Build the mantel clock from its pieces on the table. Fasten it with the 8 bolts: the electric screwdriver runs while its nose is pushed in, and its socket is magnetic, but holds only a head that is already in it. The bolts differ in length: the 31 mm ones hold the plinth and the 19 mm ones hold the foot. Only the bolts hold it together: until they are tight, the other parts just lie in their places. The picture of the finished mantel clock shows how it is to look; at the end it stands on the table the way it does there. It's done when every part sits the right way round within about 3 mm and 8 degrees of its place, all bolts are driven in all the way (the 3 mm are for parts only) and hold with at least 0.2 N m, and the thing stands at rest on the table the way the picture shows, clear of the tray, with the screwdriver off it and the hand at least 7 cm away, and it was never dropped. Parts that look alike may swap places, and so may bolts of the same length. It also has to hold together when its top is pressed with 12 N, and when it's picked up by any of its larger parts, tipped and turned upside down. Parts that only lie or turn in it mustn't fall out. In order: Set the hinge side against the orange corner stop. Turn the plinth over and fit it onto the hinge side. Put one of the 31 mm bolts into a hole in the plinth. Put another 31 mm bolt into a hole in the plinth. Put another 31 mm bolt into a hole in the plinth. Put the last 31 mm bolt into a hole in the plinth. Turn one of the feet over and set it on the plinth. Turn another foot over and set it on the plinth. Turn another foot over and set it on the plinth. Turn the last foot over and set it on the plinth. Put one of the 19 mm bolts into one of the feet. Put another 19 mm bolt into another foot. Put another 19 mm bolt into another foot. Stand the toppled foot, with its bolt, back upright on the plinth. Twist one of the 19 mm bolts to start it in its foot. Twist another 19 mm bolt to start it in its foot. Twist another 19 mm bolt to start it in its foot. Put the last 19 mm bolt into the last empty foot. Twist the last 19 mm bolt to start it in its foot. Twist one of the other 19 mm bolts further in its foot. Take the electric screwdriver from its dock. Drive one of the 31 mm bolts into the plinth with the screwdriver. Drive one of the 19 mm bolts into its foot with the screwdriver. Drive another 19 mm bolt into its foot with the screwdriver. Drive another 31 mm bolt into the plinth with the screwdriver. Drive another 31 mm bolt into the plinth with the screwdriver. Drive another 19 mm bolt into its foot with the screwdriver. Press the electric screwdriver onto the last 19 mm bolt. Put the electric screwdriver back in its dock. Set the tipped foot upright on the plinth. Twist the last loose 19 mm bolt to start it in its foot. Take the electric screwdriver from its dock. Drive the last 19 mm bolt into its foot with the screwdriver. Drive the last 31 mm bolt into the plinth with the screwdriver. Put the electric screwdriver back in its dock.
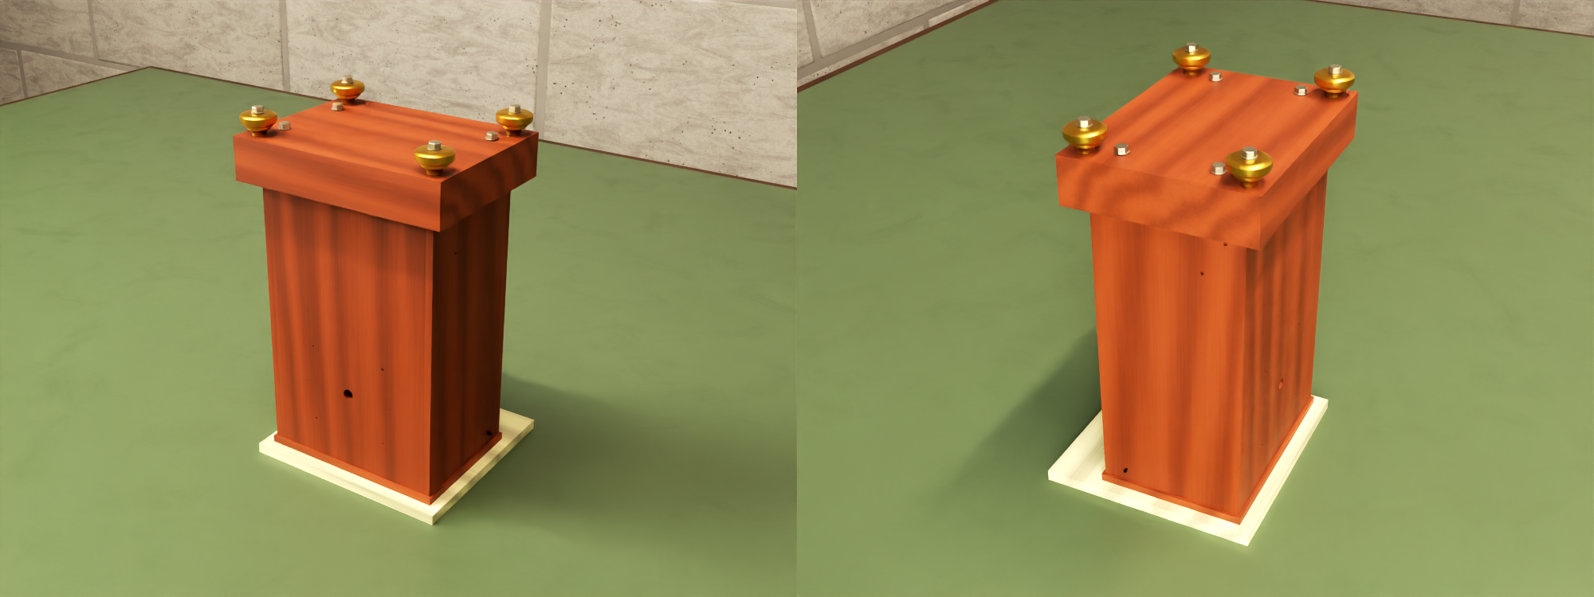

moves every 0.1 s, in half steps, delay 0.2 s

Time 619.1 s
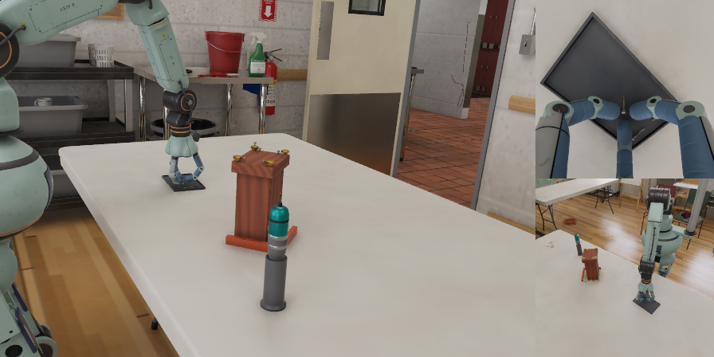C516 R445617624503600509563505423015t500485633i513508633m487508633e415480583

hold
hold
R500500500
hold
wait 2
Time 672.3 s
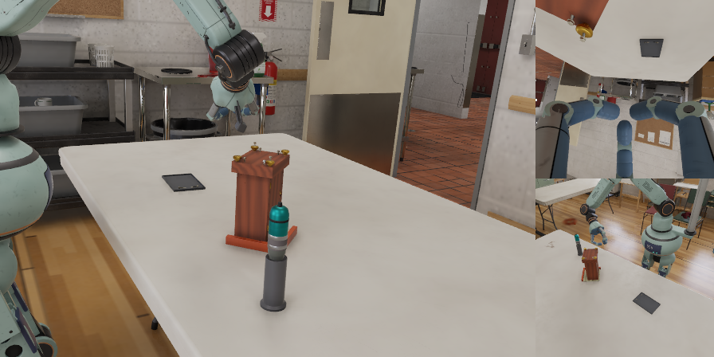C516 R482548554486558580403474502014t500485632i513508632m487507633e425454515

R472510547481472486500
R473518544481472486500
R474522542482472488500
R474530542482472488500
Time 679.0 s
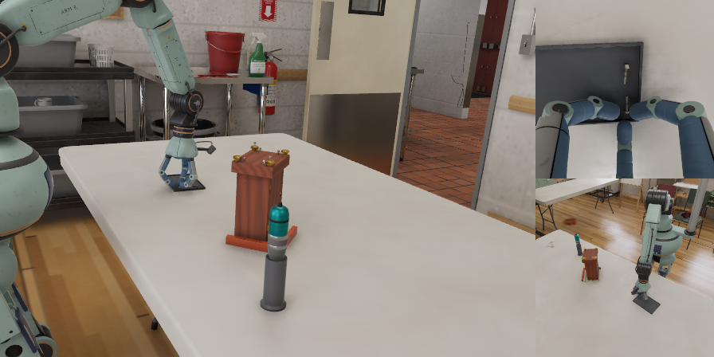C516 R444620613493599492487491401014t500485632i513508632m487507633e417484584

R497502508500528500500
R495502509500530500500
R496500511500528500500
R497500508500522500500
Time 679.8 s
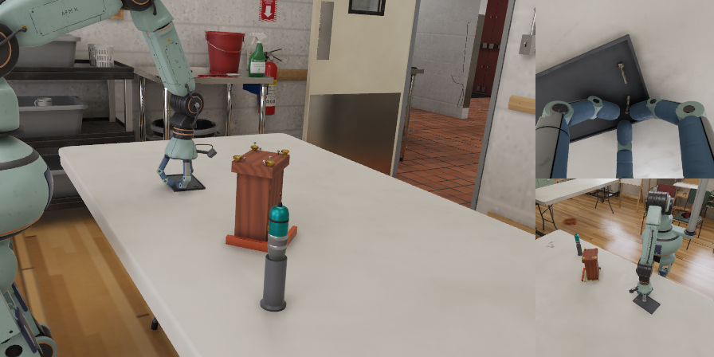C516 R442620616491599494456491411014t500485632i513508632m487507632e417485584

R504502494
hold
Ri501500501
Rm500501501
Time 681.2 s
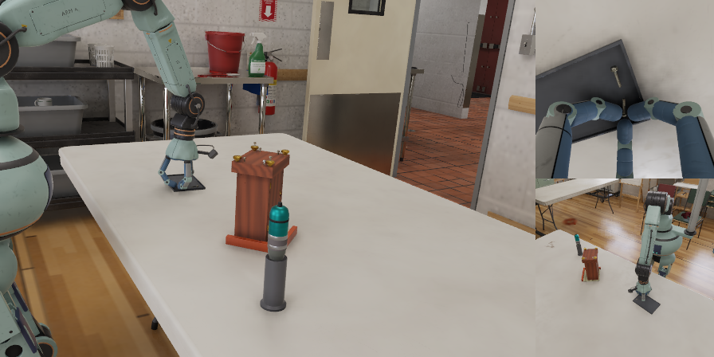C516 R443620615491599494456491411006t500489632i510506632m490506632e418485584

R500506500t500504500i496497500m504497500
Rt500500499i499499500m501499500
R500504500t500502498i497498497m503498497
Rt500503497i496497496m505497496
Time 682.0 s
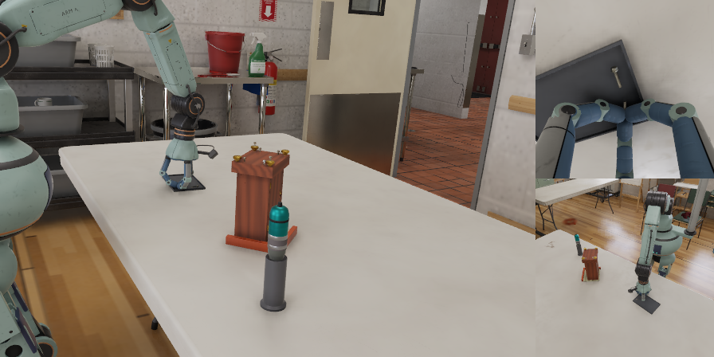C516 R443620615491599494456491411001t500492632i508504632m493504632e418485584

Rt500505497i493496495
hold
hold
Rm506497497
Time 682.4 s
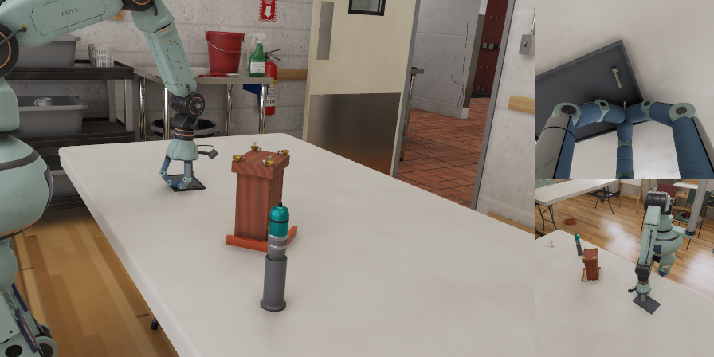C516 R443620615491599494456491411001t500492632i508504632m493504632e418485584

R501500502500498500500
R502492506503494497500
R506488508504486494500
R511496510505480491500
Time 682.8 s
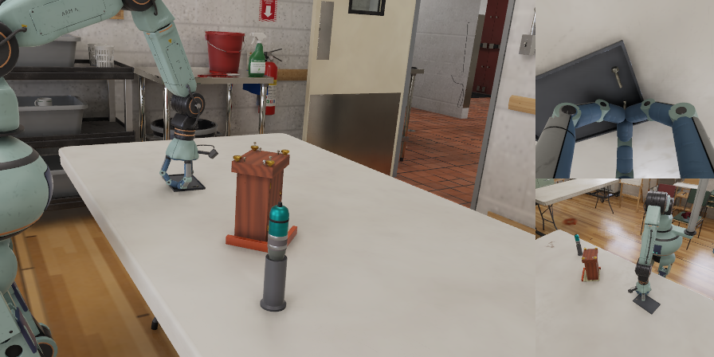C516 R444620616492600495458492410001t500492632i508504632m493504632e417484583

R513502514508476488500
R513502514507474486500
R513500514507474486500
R513502514508476488500
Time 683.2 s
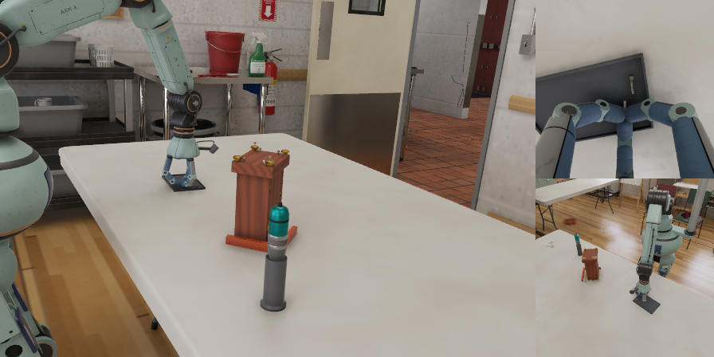C516 R446619618501600499474499403001t500492632i508504633m493504632e416483584

R512504512507480491500
R508510508504488494500
R502512504t500503498i495497497m504498498
R500508500t500501500i499499500m501500500
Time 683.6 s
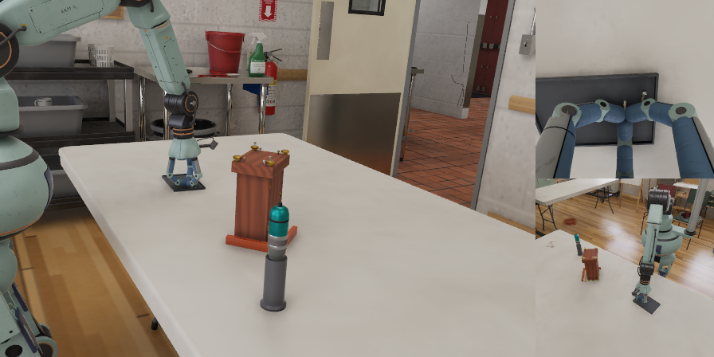C516 R449620621508600504488505401000t500492632i508504632m493504632e416483584

R499506498t500498500i501501500m499501500
R499504498t500496500i503502500m497502500
R500502500
Rt500498500
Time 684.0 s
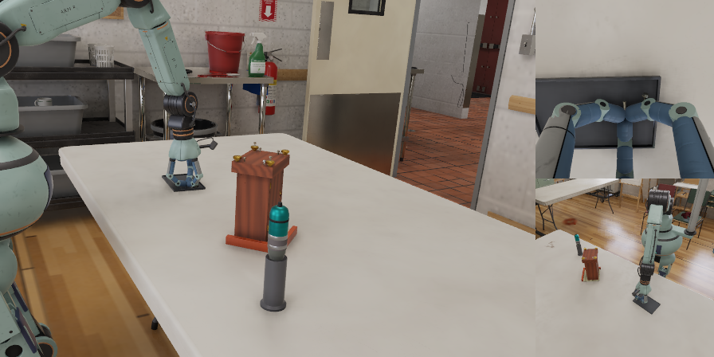C516 R449621621508600504489505401003t500491632i509505632m492505632e416483584

Rm498501501
R499496498
R499494498
hold
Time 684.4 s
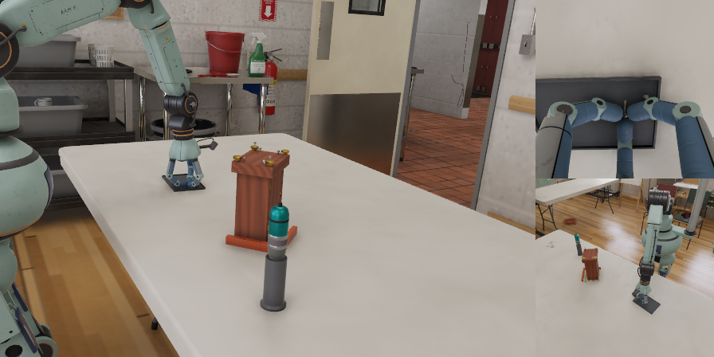C516 R449620621508600504489505401008t500489632i511506632m490506632e416483584

hold
R501502502
hold
hold
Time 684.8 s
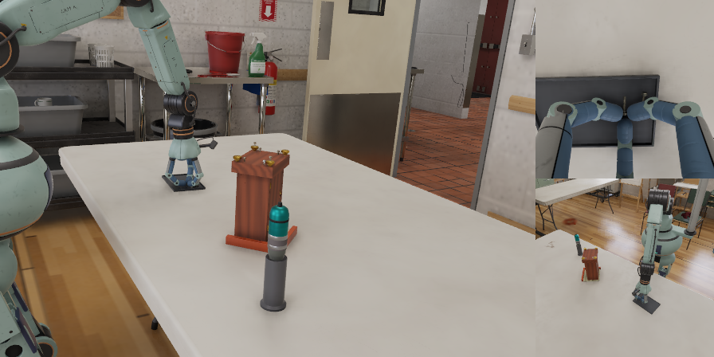C516 R449620621508600504489505401008t500489632i511506632m490506632e416483584

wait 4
Rt500499500
R499502498
hold
R500502500
R500502500
R500504500
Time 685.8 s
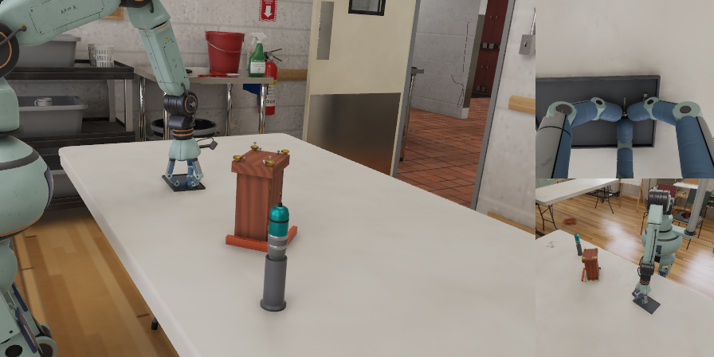C516 R449621621508600504489505401009t500488632i511506632m490506632e416483584

Rm500500501
hold
hold
Rm499500502
hold
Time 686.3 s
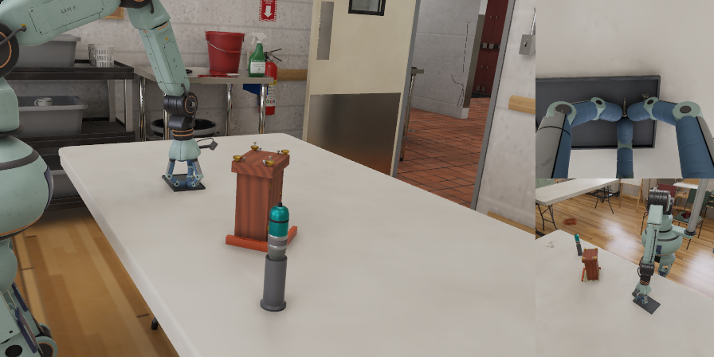C516 R449621621508600504489505401008t500488632i511506632m490506632e416483584

Rt500501500i499500500m499500502
Rt500505500i496498500m503498501
hold
Rt500504500i496498500m504498500
R500500500t500499500i499500499m500500501
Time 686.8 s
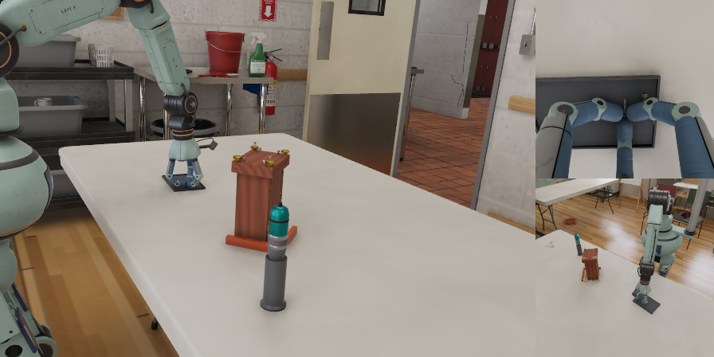C516 R449621621508600504489505401003t500491632i509505633m492504632e416483584

R500502500t500502498i497498497m502499498
Rt500504497i494496495m505497496
Rm505497496
Rt500502499i497498498m503498498
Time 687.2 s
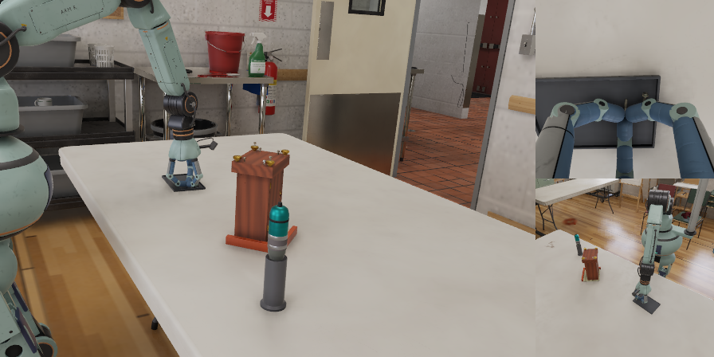C516 R449621621508600504489505401001t500492632i508505632m493504632e416483584

R500500500i496498498m504498497
Rt500503498i495497497m505497496
Rt500504498i495497496
R500502500i494497496m506497496
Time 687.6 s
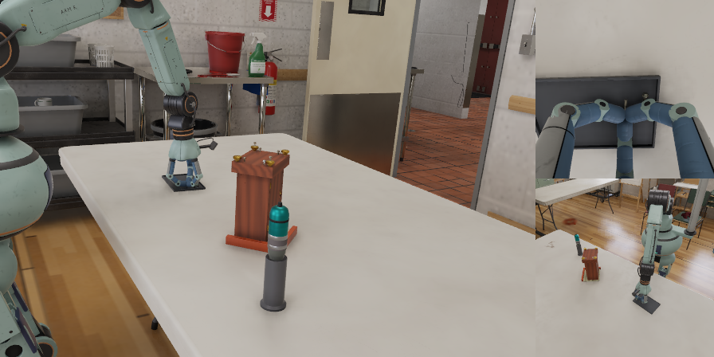C516 R449621621508600504489505401001t500492632i507504632m493504632e416483584

hold
Rm506496496
hold
hold
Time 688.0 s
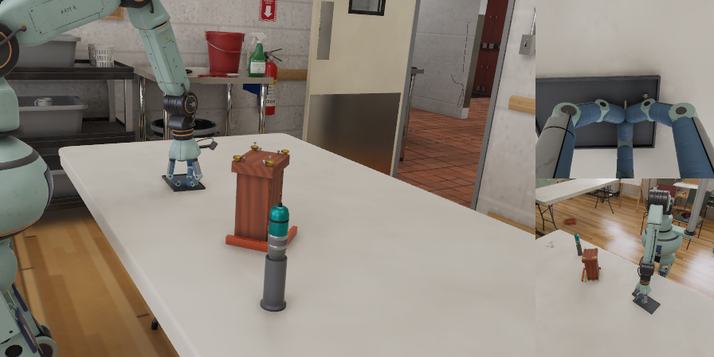C516 R449621621508600504489505401000t500492632i507504632m493504632e416483584

hold
hold
hold
hold
R502500499
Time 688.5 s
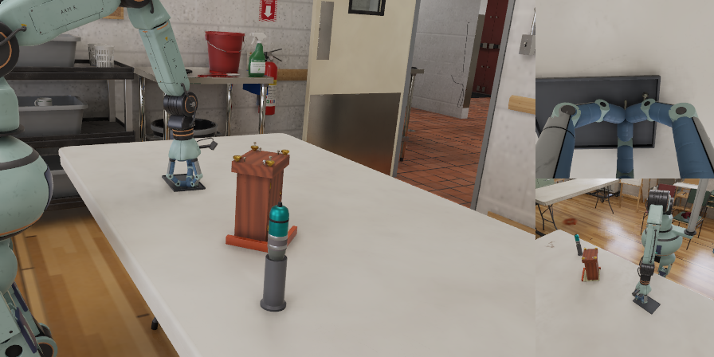C516 R449621621508600504489505401000t500492632i507504632m493504632e416483584

R503496501
R503490501
R501484502
R500480500
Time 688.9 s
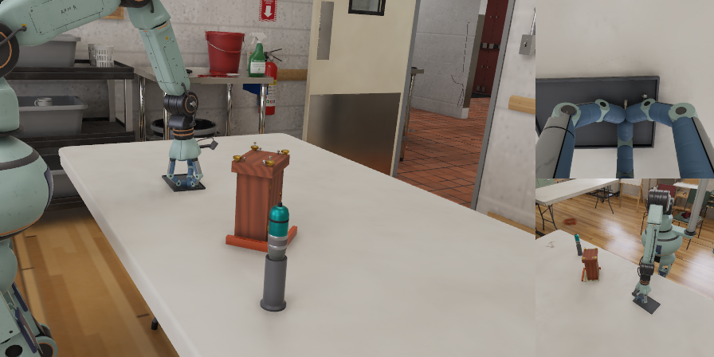C516 R449620621508600504489505401000t500492632i508504633m494504632e416483584

R500480500i494497495
R500486500
hold
Rm505495495
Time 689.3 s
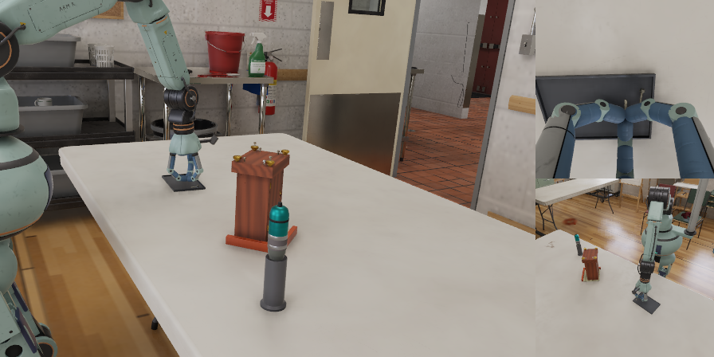C516 R449616621508600504489505401000t500492632i508504633m494504632e415480583

hold
hold
hold
Rm505497496
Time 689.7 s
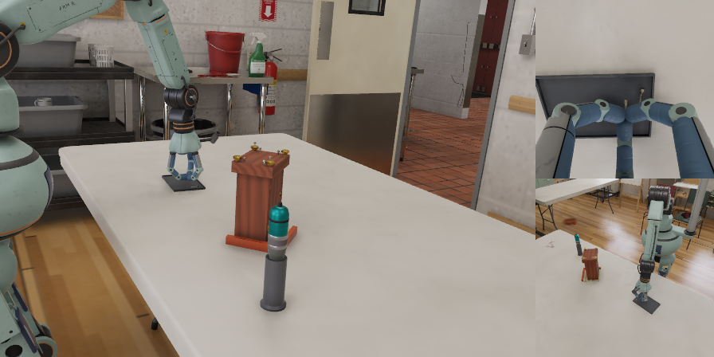C516 R449616621508600504489505401000t500492632i508504633m493503631e415479583

hold
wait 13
Rm506498496
hold
hold
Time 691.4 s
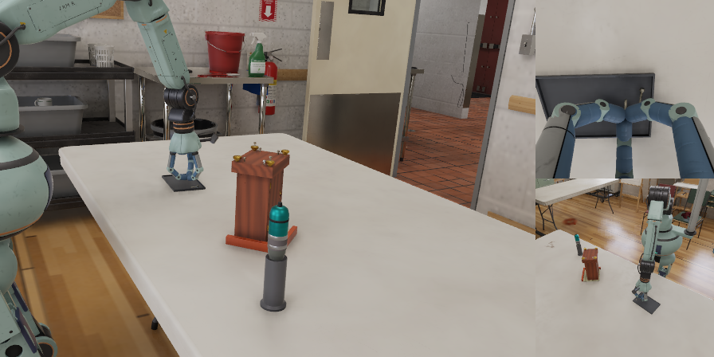C516 R449616621508600504489505401000t500492632i508504633m493503631e415479583

Ri493497494
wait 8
Rm505498497
hold
hold
hold
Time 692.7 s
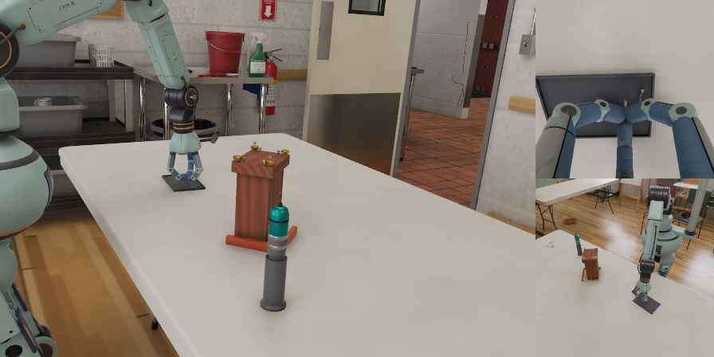C516 R449616621508600504489505401000t500492632i508505633m493504631e415479583

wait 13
Ri492496494
R500494496500502500500
R503482488499506503500
R507472475499514507500
R508470462498524512500
R511468456498530516500
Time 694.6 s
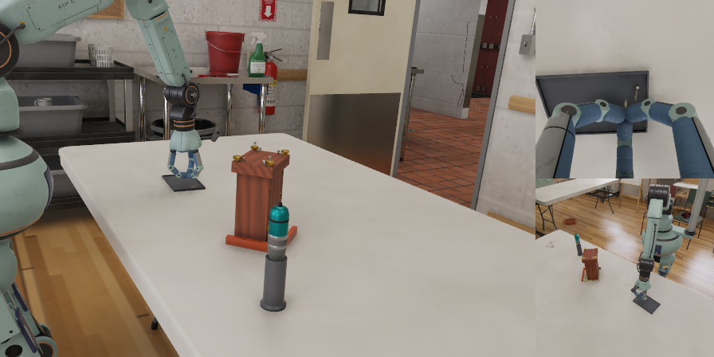C516 R450612618506600503483504402000t500492632i508504633m493504631e415476581

R511468454499530518500
R510466452499532518500i492496493
R512466451502532519500
R512466451503532518500
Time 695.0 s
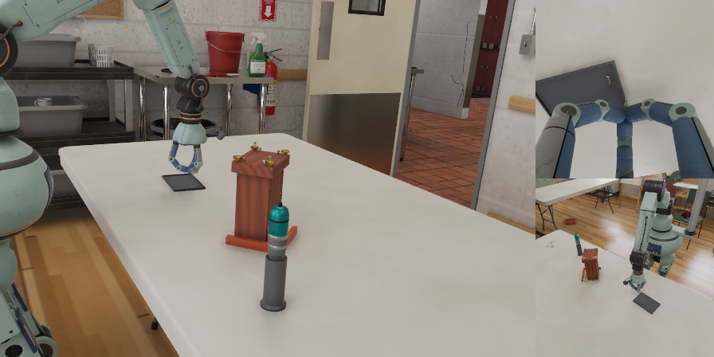C516 R452605608494600503460500408000t500492632i508504633m493504631e419471573

R511466454503532518500
R511468454504532520500
R512470451506532519500
R510472452508530518500
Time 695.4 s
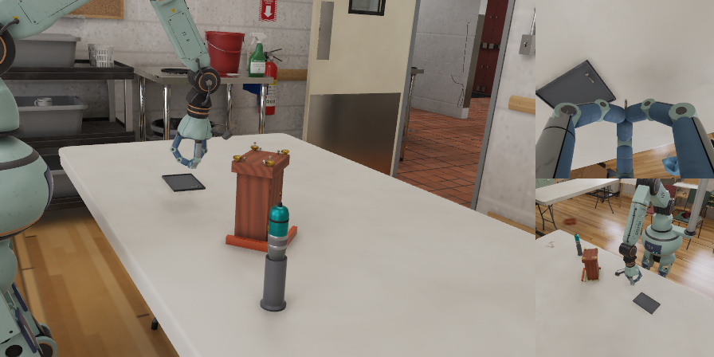C516 R454597598482598509439496421000t500492632i508505633m493504631e422466563

R511472454508530518500
R510472457510532518500
R508474457510530518500
R508474457510530518500
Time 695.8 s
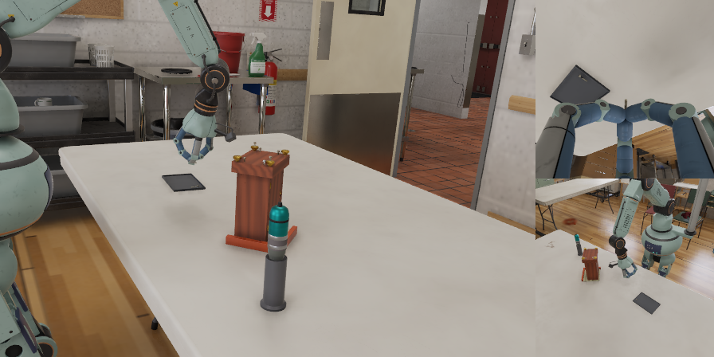C516 R455591588472594521423491437000t500492632i508505633m493504631e425463552

R509474455512530517500
R509474455513530516500m505498498
R510474457513530516500
R508474457513530516500
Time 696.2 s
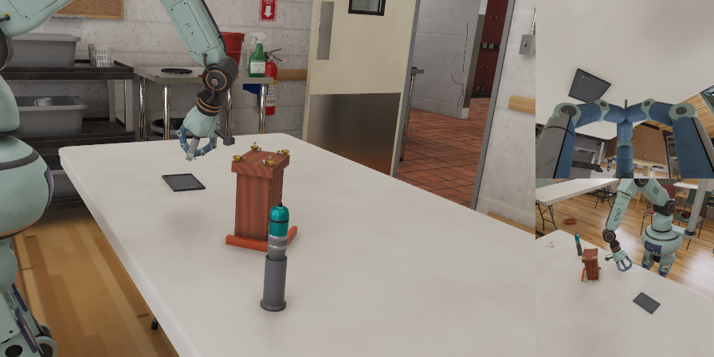C516 R457585579468587537411486456000t500492632i508505633m493504631e427460542

R506476458514530513500
R504476459516530513500
R505476461517530514500
R507476460516530513500
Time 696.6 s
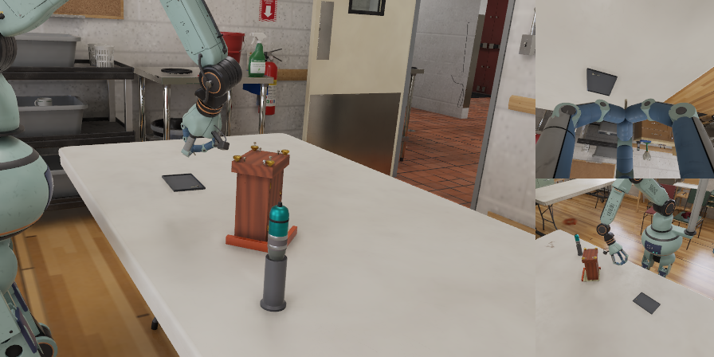C516 R459579570469579554405480475000t500492632i508505633m494504632e428458531

R507476460516530513500
R507476460518530512500
R505478461518530512500
R505478461517530510500
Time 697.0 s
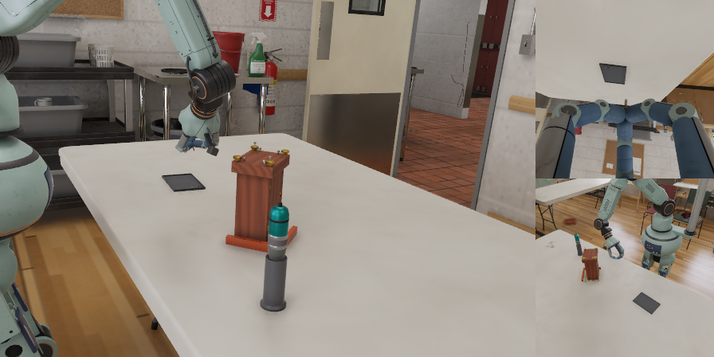C516 R460573562477568570404473495000t500492632i508505633m494504632e428457521

R505476461519530509500
R507478460519530509500
R507480460521530508500
R508480462520530507500
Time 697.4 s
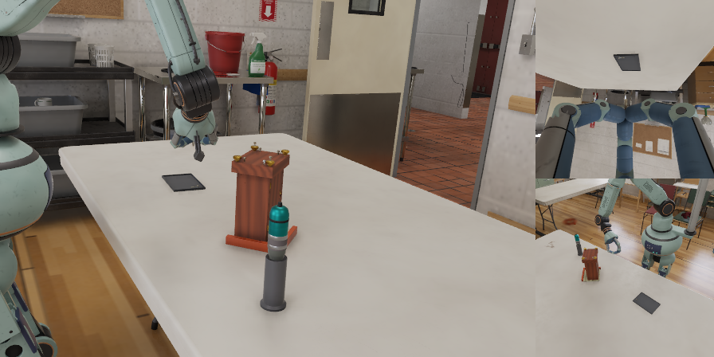C516 R462567553491556582407466513000t500492632i508505633m494504632e427456512

R513482464519530505500
R515484465521530504500
R520488465521530504500
R524490464521530504500
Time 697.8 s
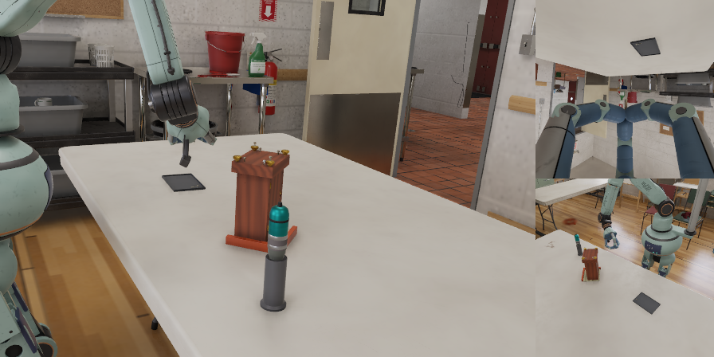C516 R465563545509542590413459528000t500492632i508505633m494504632e426457503

R529492466522530501500
R538496466523530497500
R542500467522528495500
R547500467522528495500
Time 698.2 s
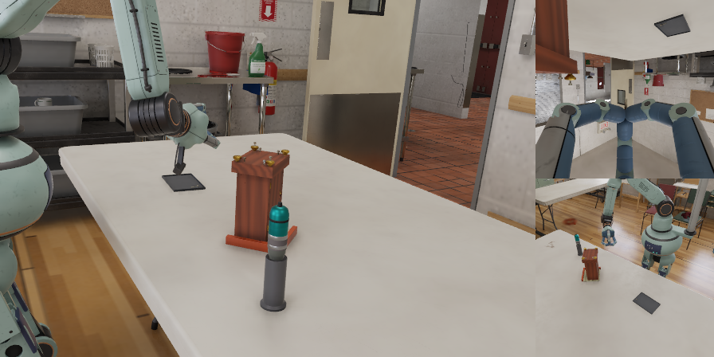C516 R472561537530527592421453539000t500492632i508505633m494504632e428462495

R549502466521530493500
R547502469519528489500
R545502474517524488500
R539506479513518490500
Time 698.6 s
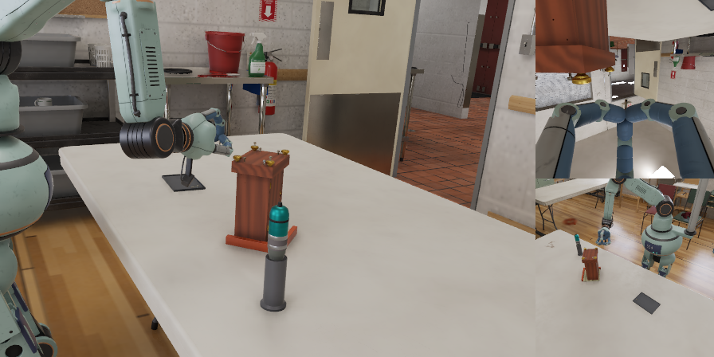C516 R483560530549511586428450548000t500492632i508505633m494504632e432470490

R527514486508514494500
R514514492505510496500
R507508497
hold
